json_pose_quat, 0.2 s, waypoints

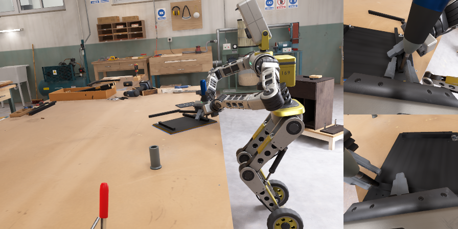R 436 131 23, 36 73 -58, 90 -44 1, 0. L 385 158 56, 44 -74 -51, -86 -51 0, 24. Base. Camera 317 1846 521, 15 -95 -26, -99 -13 -8
{"right": {"position": [0.436, 0.131, 0.023], "rotation": [0.240, -0.754, -0.470, -0.392], "gripper": 0.000}, "left": {"position": [0.385, 0.158, 0.056], "rotation": [0.242, 0.756, -0.429, 0.431], "gripper": 0.024}, "base": [0.000, 0.000, 0.000]}

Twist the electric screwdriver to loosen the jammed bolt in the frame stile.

{"right": {"position": [0.435, 0.128, 0.002], "rotation": [0.229, -0.766, -0.471, -0.373]}, "left": {"position": [0.386, 0.157, 0.053], "rotation": [0.291, 0.705, -0.510, 0.399]}}
